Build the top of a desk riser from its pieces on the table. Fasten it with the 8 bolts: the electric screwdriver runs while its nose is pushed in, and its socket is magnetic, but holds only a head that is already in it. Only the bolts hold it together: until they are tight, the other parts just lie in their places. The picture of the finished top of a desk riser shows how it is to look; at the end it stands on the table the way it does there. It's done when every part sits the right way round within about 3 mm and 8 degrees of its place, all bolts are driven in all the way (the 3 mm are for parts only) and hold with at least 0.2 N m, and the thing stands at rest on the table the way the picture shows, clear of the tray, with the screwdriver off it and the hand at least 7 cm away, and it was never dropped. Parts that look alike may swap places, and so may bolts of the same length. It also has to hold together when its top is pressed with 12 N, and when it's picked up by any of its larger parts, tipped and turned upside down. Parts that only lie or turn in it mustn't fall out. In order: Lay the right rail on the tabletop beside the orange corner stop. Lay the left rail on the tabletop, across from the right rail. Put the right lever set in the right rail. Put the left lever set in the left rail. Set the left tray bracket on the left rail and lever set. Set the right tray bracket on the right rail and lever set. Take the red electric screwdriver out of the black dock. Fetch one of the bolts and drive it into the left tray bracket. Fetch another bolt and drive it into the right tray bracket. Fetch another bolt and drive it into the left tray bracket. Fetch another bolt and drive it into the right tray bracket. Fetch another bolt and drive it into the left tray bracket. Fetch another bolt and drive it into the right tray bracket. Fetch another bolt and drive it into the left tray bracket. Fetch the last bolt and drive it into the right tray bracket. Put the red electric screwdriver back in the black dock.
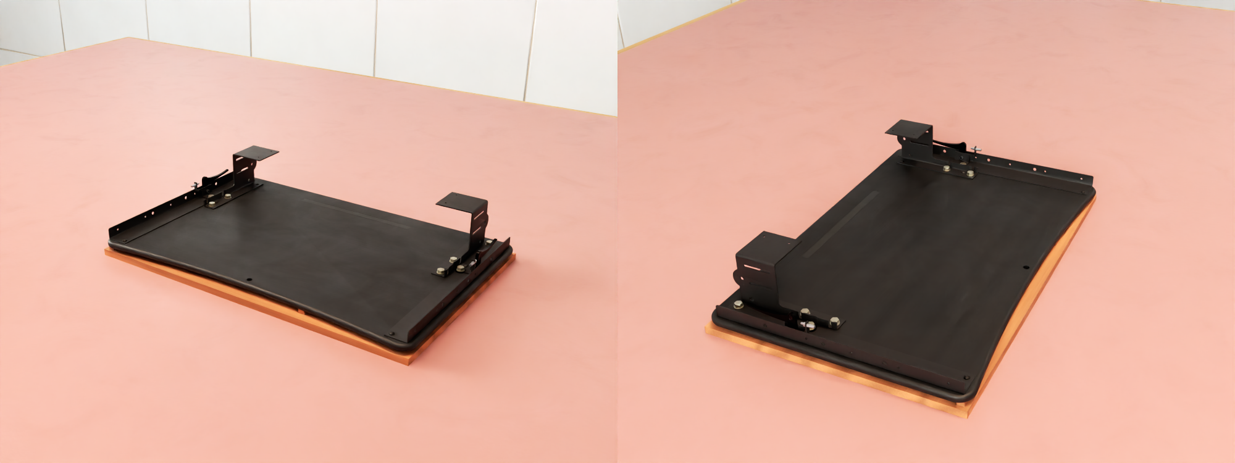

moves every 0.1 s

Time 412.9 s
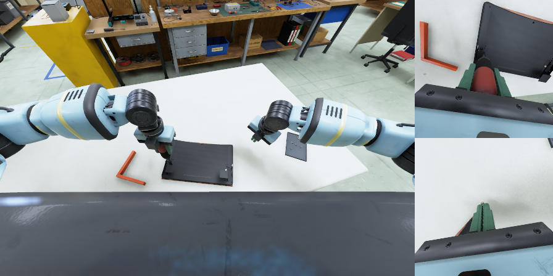C556 R554631338496597523572519433002e618561284 L460615313500600498599500489036e388554289 E500556

R465499495505474498500
R465499495506474498500e486499512
R464500493506474497500
R464500491507474497500 L500503500
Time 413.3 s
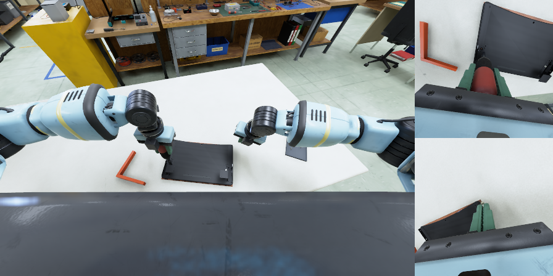C556 R537631335489595529594519473002e612561289 L460615313500600499599500489036e388554289 E500556

R464500490507474497500
R465500489507474498500
R465499488507474498500
R466498487508474497500 L500504500
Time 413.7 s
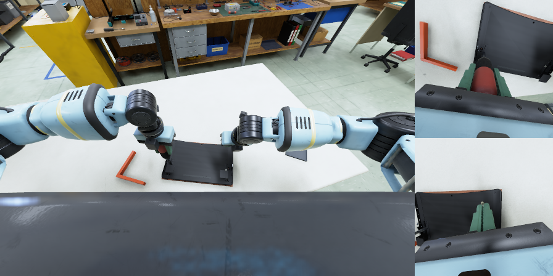C556 R521631330480592533598516514002e605562293 L460615313500600499599500489036e388554289 E500556

R467498486509474497500
R467498484509474497500
R468498484508475498500 L501503500
R470499485508477498500
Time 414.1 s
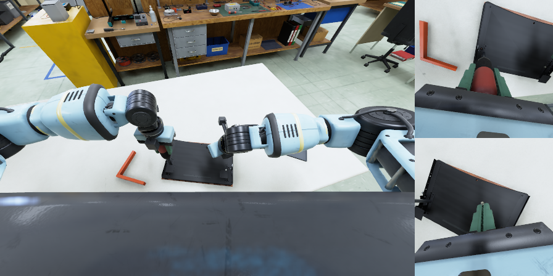C556 R506630323471589536585507553002e597562298 L461615313500600499599500489036e388554289 E500556

R475503488507481498500
R481509492505486499500
R489516496502492500500
R494520499501497500500
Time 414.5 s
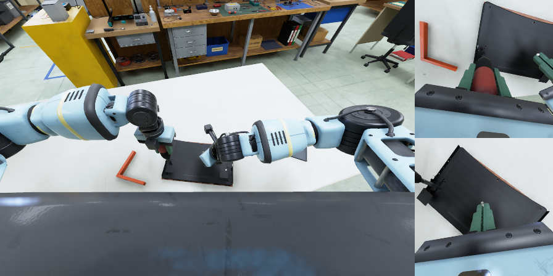C556 R498633319465587535571500570002e591564299 L461615313500600499599500489036e388554289 E500556

R497521501
R497520501
R498516501
R500512501
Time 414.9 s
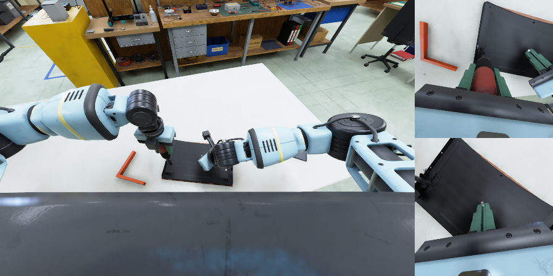C556 R496642319465586536571500571002e589569298 L461615313500600498599500489036e388554289 E500556

R501508501
R500506501
R500505500
R500505500
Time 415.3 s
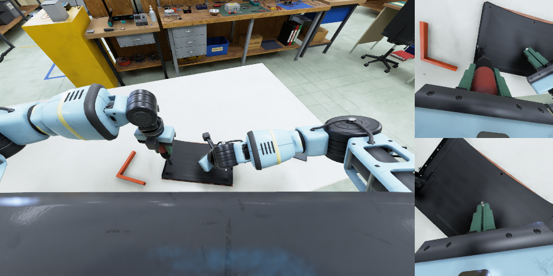C556 R496644319464586536571500571002e589570298 L461615313500600499599500489036e388554289 E500556

hold
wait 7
R500506500
L500502500
L500500500
